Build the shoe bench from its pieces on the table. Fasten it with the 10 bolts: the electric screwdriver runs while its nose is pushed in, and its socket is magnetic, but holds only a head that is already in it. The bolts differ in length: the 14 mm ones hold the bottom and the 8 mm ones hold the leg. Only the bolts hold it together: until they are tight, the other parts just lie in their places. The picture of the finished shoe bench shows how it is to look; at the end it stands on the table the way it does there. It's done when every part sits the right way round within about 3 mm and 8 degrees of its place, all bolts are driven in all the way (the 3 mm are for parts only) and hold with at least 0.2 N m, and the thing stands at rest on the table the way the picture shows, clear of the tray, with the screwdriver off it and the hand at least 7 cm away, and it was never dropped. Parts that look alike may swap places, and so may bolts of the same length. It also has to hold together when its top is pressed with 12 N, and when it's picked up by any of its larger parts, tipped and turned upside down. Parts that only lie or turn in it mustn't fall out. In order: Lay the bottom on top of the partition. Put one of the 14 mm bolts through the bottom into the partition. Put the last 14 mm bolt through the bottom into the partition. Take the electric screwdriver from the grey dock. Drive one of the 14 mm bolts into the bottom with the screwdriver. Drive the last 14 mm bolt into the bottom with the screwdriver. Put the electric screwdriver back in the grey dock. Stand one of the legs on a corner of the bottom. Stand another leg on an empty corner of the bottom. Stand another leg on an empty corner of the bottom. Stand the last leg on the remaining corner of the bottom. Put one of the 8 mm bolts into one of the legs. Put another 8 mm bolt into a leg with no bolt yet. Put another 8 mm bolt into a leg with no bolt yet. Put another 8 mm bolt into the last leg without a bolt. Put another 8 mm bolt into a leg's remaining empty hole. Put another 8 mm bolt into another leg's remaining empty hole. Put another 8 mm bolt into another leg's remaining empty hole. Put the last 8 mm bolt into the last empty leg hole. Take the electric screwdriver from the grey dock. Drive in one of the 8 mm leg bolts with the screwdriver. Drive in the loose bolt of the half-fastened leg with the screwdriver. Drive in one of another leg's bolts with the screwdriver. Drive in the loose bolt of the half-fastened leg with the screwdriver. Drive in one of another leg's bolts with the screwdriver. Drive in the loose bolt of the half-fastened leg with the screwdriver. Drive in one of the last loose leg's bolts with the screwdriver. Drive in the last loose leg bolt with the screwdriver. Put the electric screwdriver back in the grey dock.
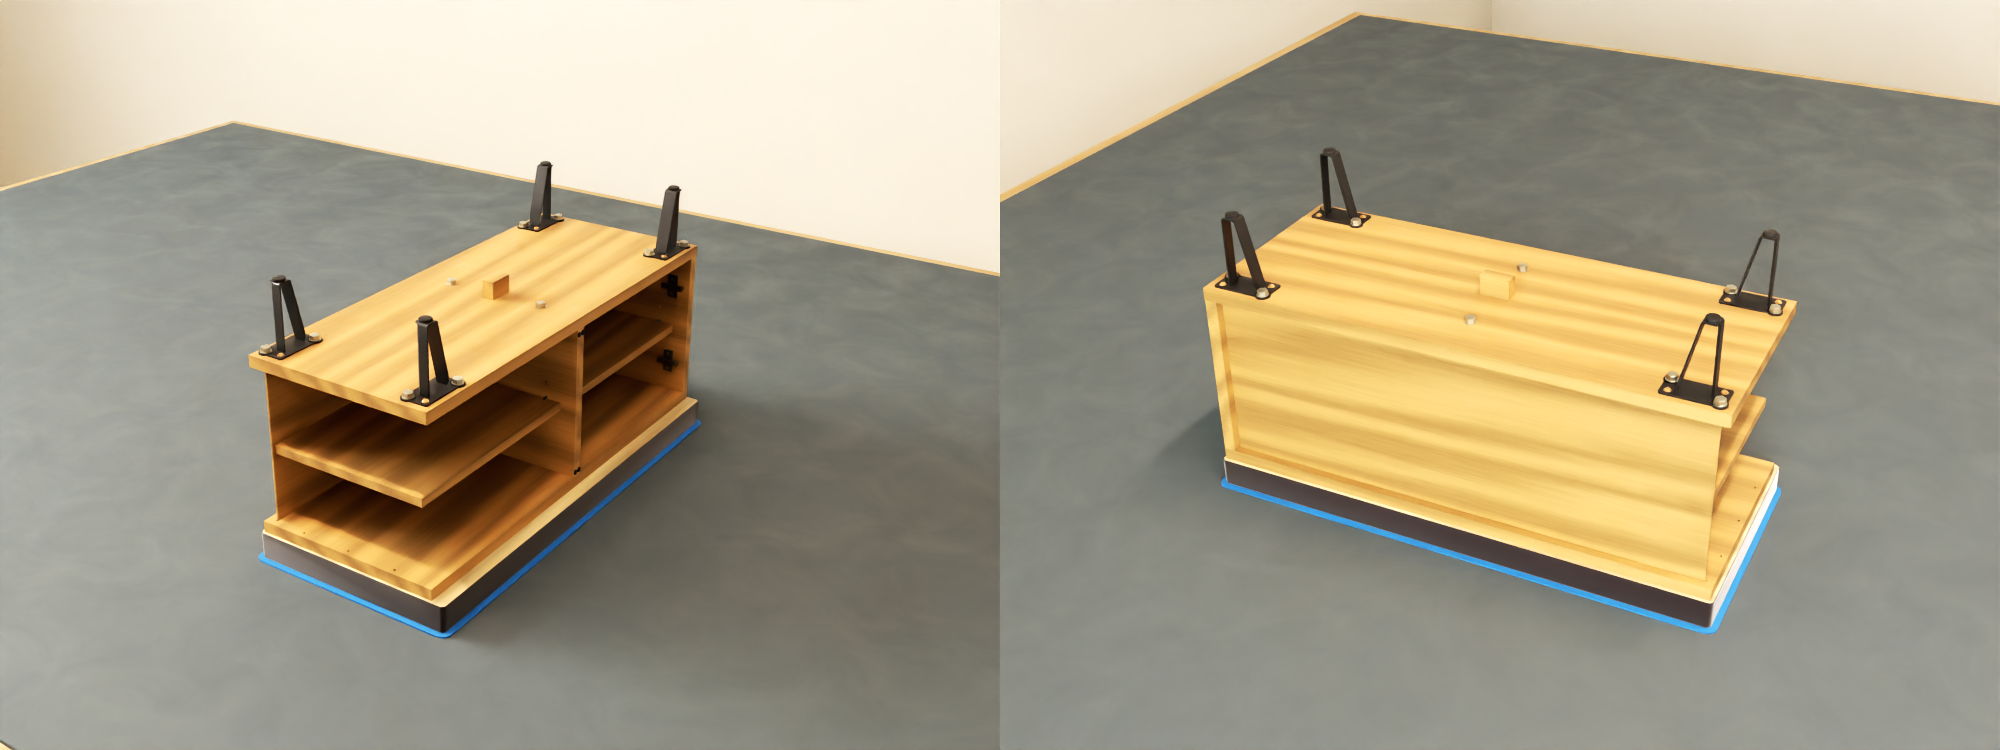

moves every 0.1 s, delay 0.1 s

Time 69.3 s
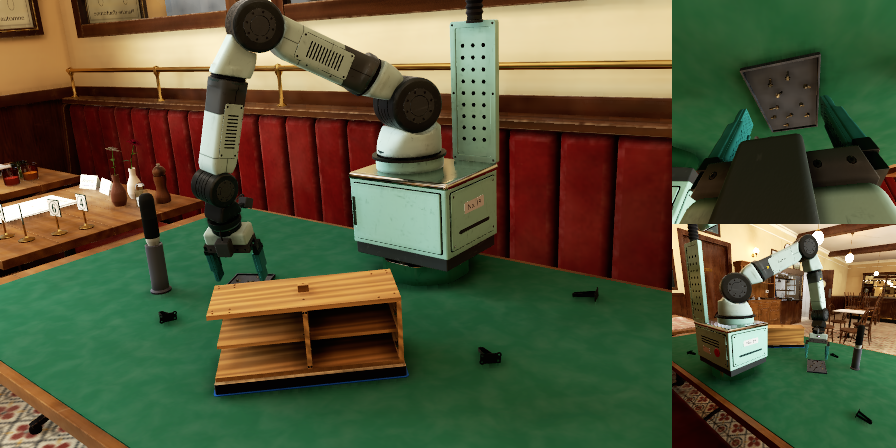C517 R439628596512595529404504528086e462496588

R505492510511521487460
R505494510513522486460
R504497510514522486471
R504499510515521486500
R503501510516520486500
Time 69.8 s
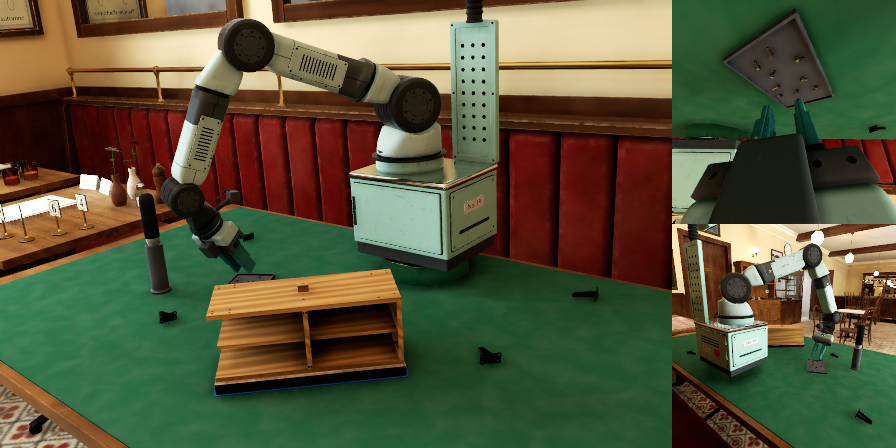C517 R441625601547579539425512565028e455509588

R503502510517519485500
R503504510517517486500
R502506509517515487500
R502507507514512489500
R502507506510509492500
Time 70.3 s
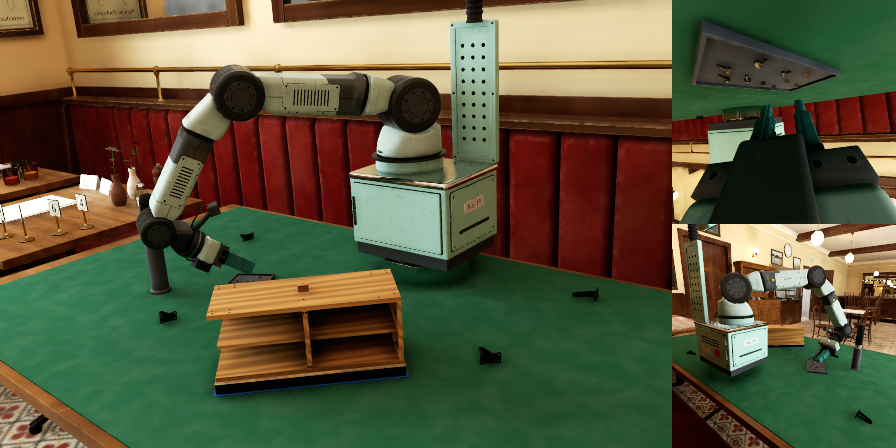C517 R442627606574553541450503587028e449532588

R501504504506504496500
hold
hold
hold
hold
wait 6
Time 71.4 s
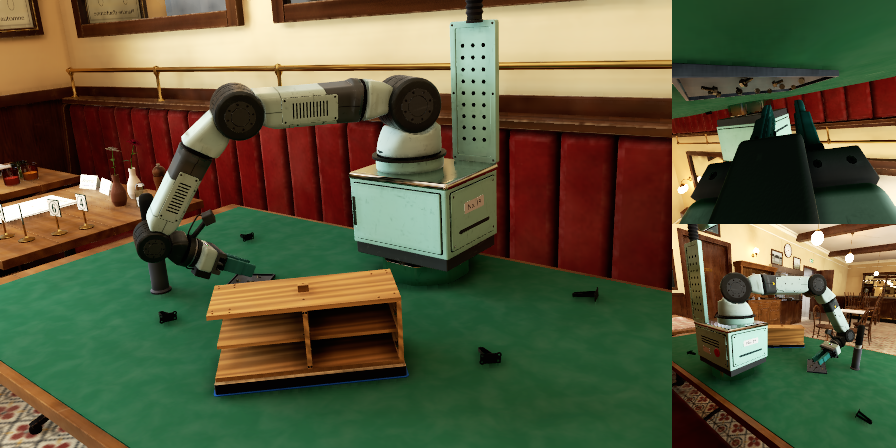C517 R442628607577548541453500588028e448537589

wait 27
R500501500500500500482
hold
R500503501
R500504502
R500505502
R499505501
